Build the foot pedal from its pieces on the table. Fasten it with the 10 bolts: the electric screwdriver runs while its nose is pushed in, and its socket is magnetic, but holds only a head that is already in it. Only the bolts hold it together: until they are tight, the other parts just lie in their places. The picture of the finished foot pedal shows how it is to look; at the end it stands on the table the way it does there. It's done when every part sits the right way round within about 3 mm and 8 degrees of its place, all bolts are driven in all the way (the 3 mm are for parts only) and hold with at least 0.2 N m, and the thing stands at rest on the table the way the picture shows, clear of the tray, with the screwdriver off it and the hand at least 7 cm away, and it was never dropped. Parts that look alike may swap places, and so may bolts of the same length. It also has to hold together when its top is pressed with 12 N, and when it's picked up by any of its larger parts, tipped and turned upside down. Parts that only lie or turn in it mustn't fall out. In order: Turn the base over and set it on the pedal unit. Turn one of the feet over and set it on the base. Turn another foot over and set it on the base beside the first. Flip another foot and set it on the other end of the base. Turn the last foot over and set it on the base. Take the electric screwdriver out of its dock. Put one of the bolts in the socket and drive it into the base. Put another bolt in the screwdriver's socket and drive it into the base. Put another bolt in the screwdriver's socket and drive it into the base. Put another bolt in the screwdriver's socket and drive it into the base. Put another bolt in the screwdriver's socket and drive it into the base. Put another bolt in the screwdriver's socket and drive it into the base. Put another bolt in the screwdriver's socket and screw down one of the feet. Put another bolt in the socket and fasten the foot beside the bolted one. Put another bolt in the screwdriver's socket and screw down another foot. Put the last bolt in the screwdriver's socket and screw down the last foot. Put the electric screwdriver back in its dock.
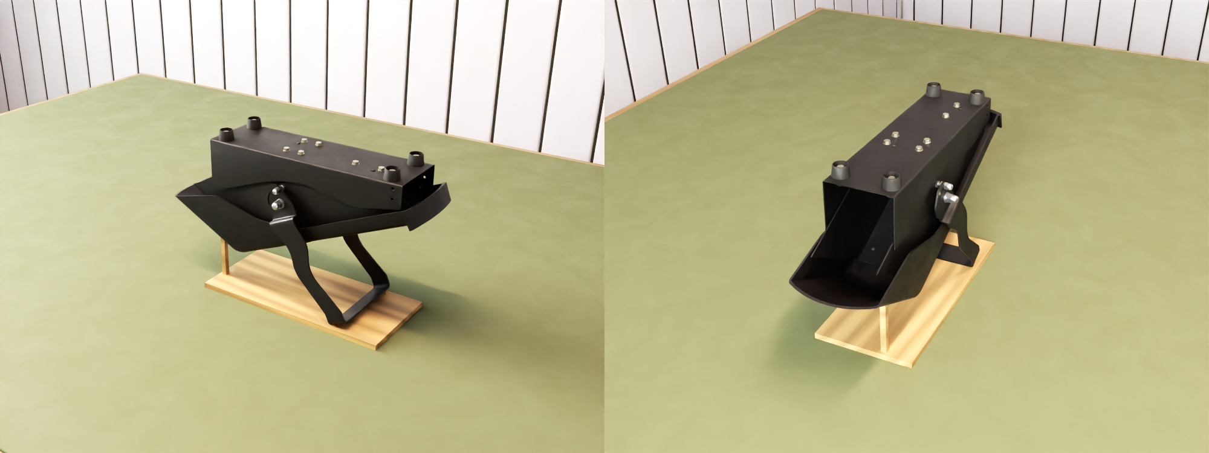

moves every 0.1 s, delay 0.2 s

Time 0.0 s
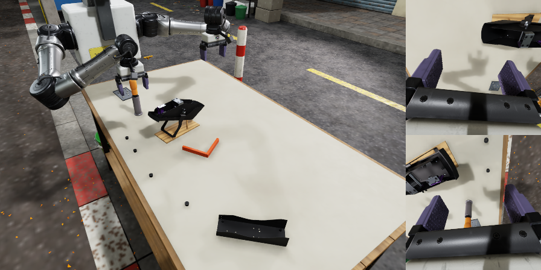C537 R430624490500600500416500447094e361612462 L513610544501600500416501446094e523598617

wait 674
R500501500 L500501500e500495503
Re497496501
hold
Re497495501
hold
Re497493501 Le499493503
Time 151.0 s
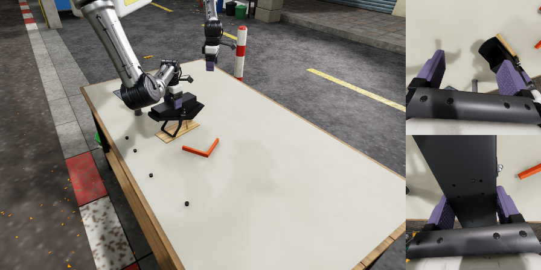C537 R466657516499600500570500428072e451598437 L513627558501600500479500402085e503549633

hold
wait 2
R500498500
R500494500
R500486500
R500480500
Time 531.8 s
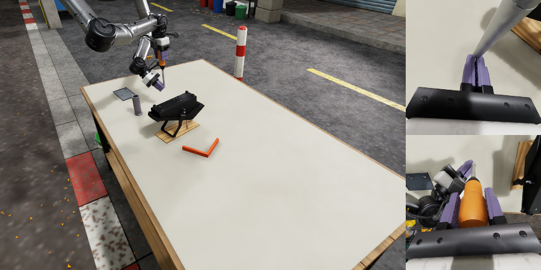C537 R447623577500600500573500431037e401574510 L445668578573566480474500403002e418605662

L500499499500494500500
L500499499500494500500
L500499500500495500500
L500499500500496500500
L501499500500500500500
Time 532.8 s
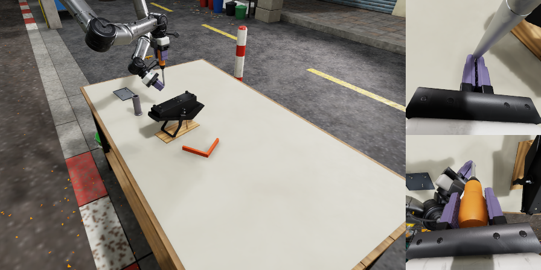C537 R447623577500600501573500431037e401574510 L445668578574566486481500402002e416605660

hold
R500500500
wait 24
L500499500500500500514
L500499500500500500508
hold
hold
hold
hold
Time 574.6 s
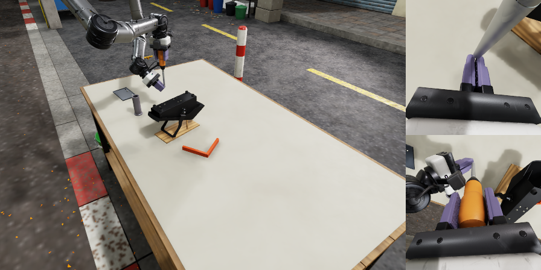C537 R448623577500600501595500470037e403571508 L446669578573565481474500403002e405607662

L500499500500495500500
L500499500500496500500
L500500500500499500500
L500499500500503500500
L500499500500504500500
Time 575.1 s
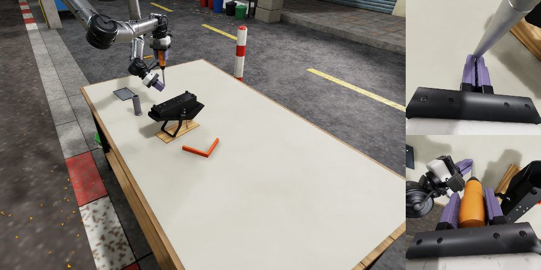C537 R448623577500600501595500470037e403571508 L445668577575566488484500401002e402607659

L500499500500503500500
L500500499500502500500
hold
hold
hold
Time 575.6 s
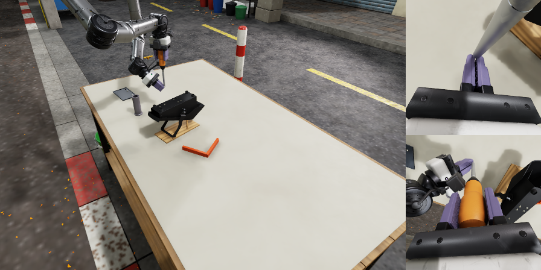C537 R448623577500600501595500470037e403571508 L445668577574566484479500402002e403607661

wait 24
L500500500500500500514
L500500500500500500508
hold
hold
R500498500 L499500501500500500513
R500496500 L496500501
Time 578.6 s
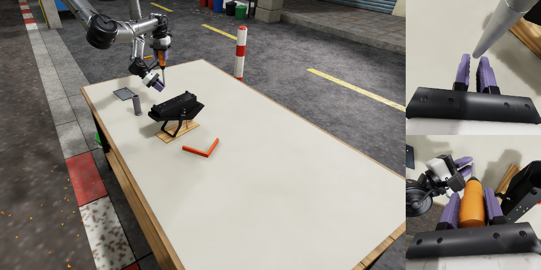C537 R448623577500600501595500470037e403571508 L445668577574566484479500402011e403607661

R500491497 L489500503500501500500
R500485491 L482500504500502501500
R500482480500501500500 L477502508502506504500
R500482468500502500500 L475504511504512509500e501497523
R501483459500503500500 L473506515505518513500
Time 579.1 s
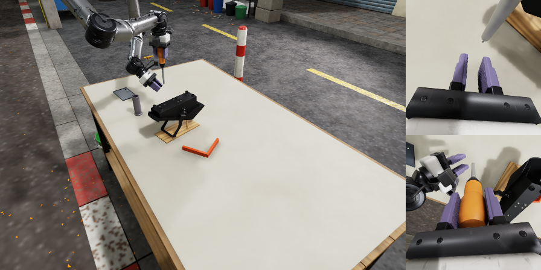C537 R447619574500600501595500470037e403569506 L440668579572567483477500403025e401607663

R502483453500504500500 L471507518507522516500
R501483452500504500500 L469507521509525517500e521493532
R500482453500503500500 L470506521510526517500
R500483453500503500500 L472506522512525515500
R500485450500503500500 L472506521513524514500
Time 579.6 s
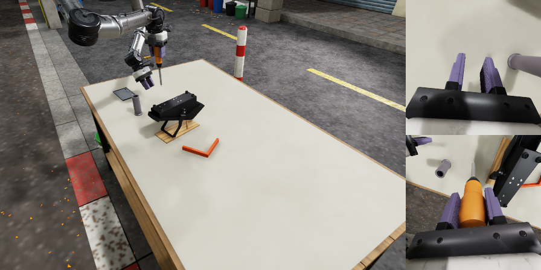C537 R447609549500600501593500463037e393560488 L423672590540587471438502421028e408603680

R499489448499504500500e477481474 L473506520514524512500e524494507
R499494450499504500500 L475506520514523511500
R499497452500504500500 L475506522516523510500
R499499453500504500500 L473506523518525509500
R499500458499503500500 L473506524519526507500
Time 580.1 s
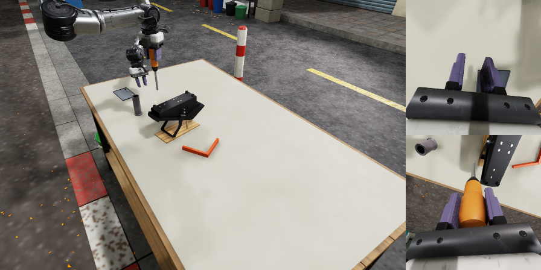C537 R447605525500600501591500458037e383553477 L410675601512598482413502451028e417601684

R501500468499502500500 L474505525519526506500
R500501478 L475504525519525504500
R500501484 L476503524519524501500e502504482
R499501488 L477503522519523499500
R500501493 L478503521518523498500
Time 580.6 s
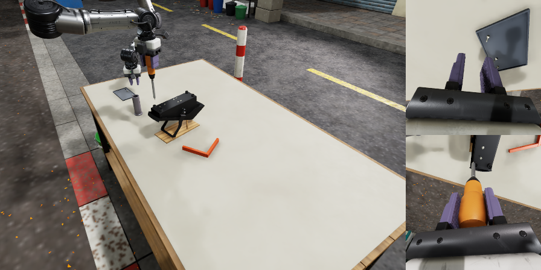C537 R446605507500600500589500454037e374549471 L396677615501599514400502497028e421601680

R500501497 L478504521518523497500
L478504521518523495500
L482506516515519495500
L488510511510513497500
L495511506505507498500
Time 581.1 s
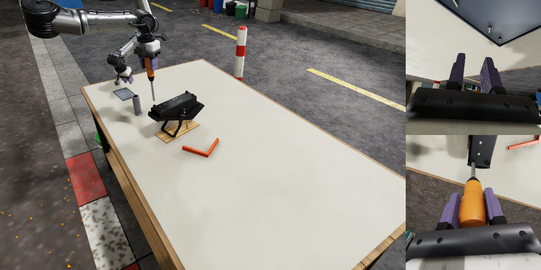C537 R446606504500600500589500454037e373549470 L383680627522588543409502542028e415605668

R501499500501500500500 L499508503502503499500
R500499500 L500505500
hold
hold
hold
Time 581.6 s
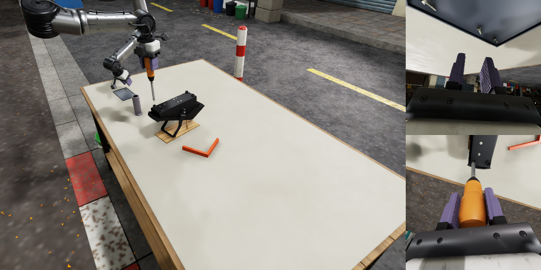C537 R446606505500600501589501454037e373549470 L382683629526585545412502548028e413605665

hold
hold
hold
hold
hold
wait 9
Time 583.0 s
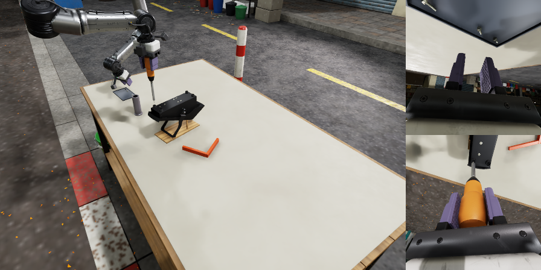C537 R446606505500600501589501454037e373549470 L382683629526585545412501548028e413605665

hold
hold
hold
hold
hold
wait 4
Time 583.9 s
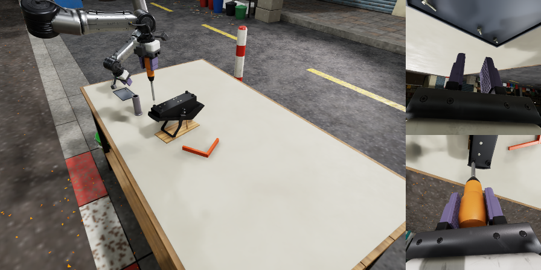C537 R446606505500600501589501454037e373549470 L382683629526585545412501548028e413605665

hold
hold
hold
hold
hold
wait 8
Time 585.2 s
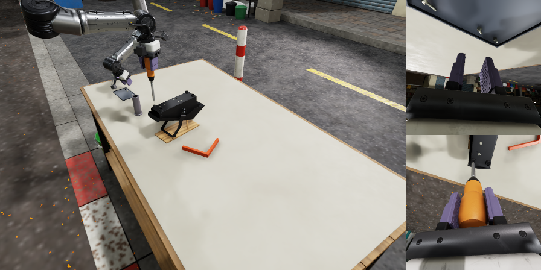C537 R446606505500600501589501454037e373549470 L382683629526585545412501548028e413605665

hold
hold
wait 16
L500500499500500500482
R500500500 L500502500
R500502500 L500504500
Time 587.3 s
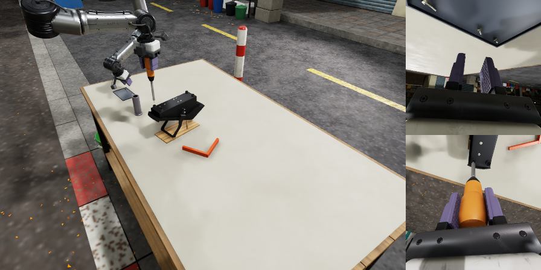C537 R446606505500600501589501454037e373549470 L382683629526585545412501548028e413606665

R500505500 L500507501
R500506499 L499510501
R500506499 L499513502
R500505499 L498514501500501500500
R500504499 L499512500
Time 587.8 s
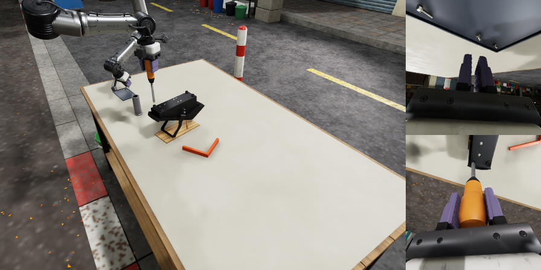C537 R446609504500600501589501454037e372550471 L382688629526585545412501548010e411606664

R500503500 L499510500
R500502500 L500508500
R500501500 L500506500
R500501499 L500504499
L500502500500500500490
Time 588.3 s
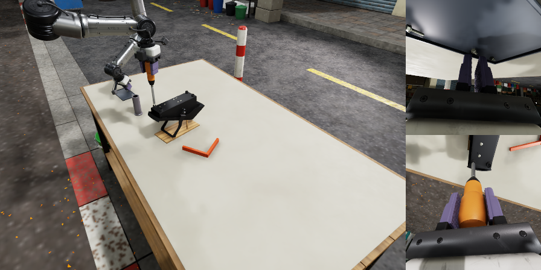C537 R446610504500600501589501454037e372551471 L381693629526585545413501548010e409606661

R500500500
L500500500
hold
hold
hold
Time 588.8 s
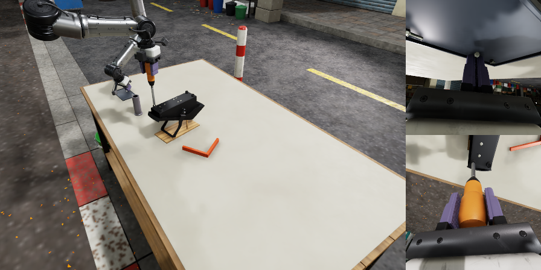C537 R446611504500600501589501454037e372551471 L381693629527585545413501548002e408606661

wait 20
L500499500
L500497499
L501493499
L501487499
R501500500 L503484498498498501500
R502501500 L507486495495493502500
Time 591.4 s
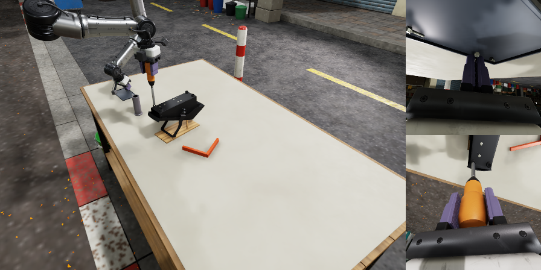C537 R446611504500600501589501454037e372551471 L381692629526585545413501548002e409606662

L513489491491488503500e518496514
R501500500 L518493485486482505500
R501500499 L523496481482478505500
R500501499 L524496480480476504500
R500501499 L525496479480476502500
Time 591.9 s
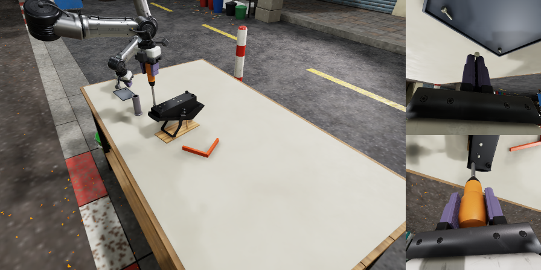C537 R446612504500600501589501454037e373552472 L387685624512593535404502528002e418604671

L525496479481477501500
R500500500 L524496480481478499500
L524496480481479497500
L524497481482478496500
L526496480482477494500
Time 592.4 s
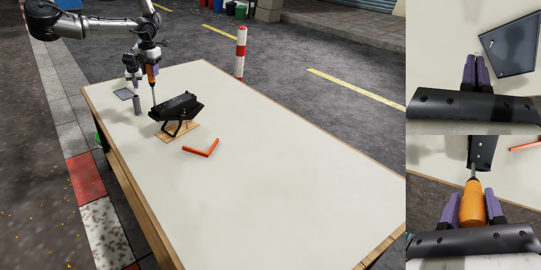C537 R446612504500600501589501454037e373552472 L399683614501600506401502489002e422601680

L527495481481477492500e490498511
L528494481482476490500
L529493481483476489500
L527494482484477489500
L527494483486478487500
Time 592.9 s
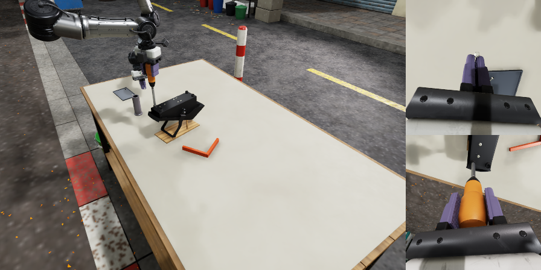C537 R446612504500600501589501454037e373552472 L413681603517595476414502448002e417600686

L527494483488478486500
L528494483489478485500e475508481
L529493484490477483500
L530493485491476482500
L527493485492477482500
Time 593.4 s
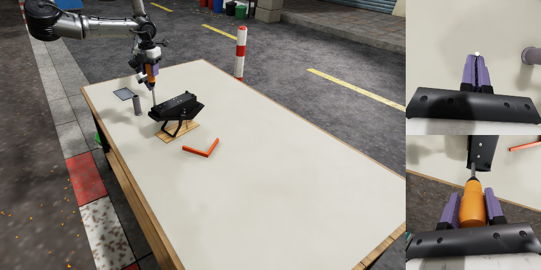C537 R446612504500600501589500454037e373552472 L428677593550580466443501418002e404603682

L523494487494481485500
L515495491496487490500
L507497496498493494500
L502499499
hold
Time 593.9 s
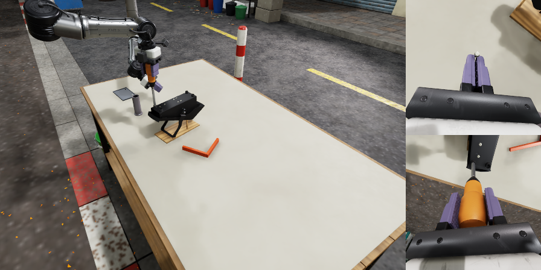C537 R446612504500600501589501454037e373552472 L442674586579559480476499403002e395606666

hold
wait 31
R499500501
hold
R499500501
R498500501
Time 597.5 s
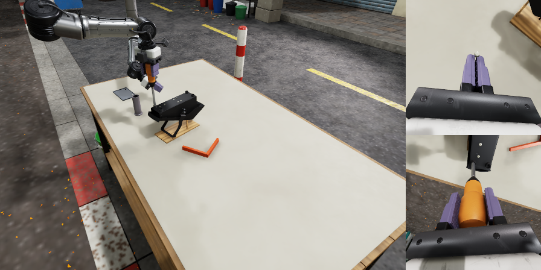C537 R446612504500600501589500454037e373552472 L442674585580557481478500403002e395606665

R498501501
hold
hold
R500500500
R501499499
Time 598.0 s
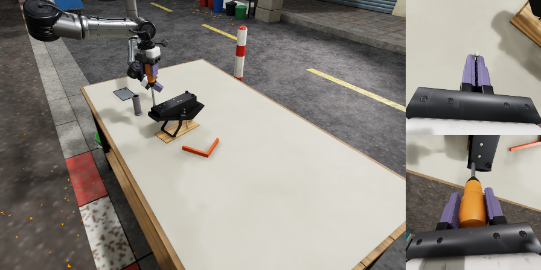C537 R446612504500600501589500454037e372552471 L442674585580557481478500403002e395606665

hold
hold
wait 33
R501500500
R501501500
R500502500
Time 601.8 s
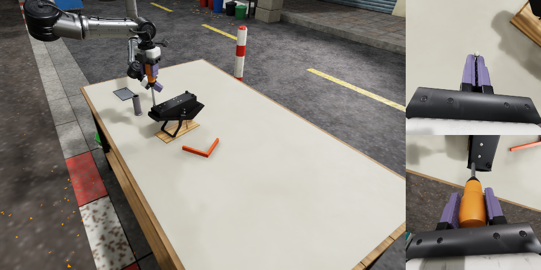C537 R446612504500600501589501454037e372552472 L442674586580557481478500403002e395606665

R499504500
R499505500
hold
R500504500
L500500500
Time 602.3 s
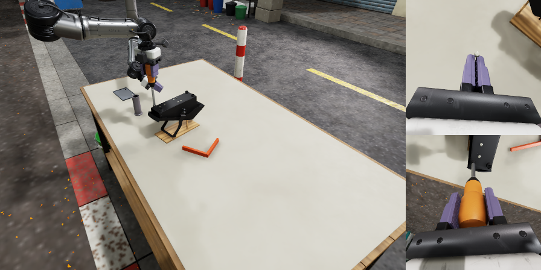C537 R446613504500600501589501454037e373552472 L442674585580557481478500403002e395606665

hold
hold
R500504500
hold
hold
